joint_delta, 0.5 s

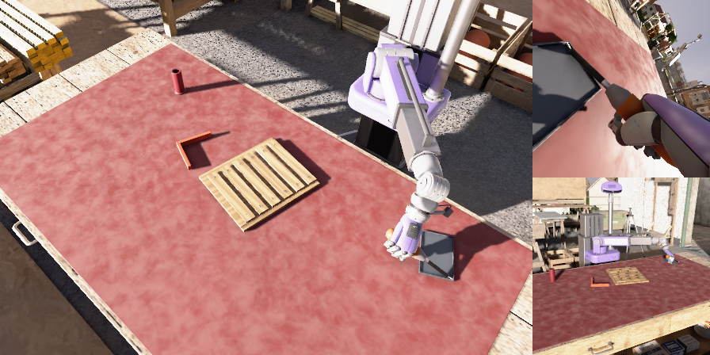R joints -37 97 195 -23 -67 7, 699 401 18, 9 -32 -94, 90 44 -6, 0, tips 36 65 102, 19 31 74, 5 29 74, -8 26 68, -20 28 67. Torso joints 400. Base. Camera 1391 502 1092, -48 -41 -77, -64 77 0

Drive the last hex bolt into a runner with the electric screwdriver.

R495489484471576500500t497504498i500499493m500500499r501501491l503501485 B500500500
